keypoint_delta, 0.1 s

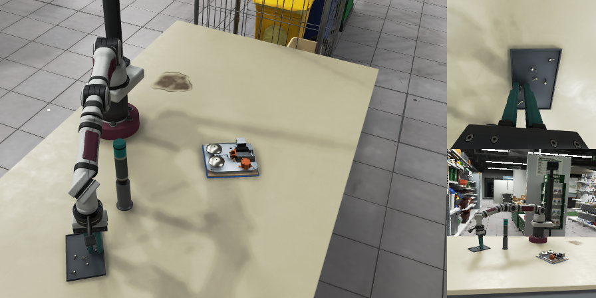R -265 1042 813, -1 100 9, -99 0 -15, 11. Camera 1820, 4 64 77, 100 -7 0

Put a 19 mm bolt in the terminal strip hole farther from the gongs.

R500503500510500502490500498
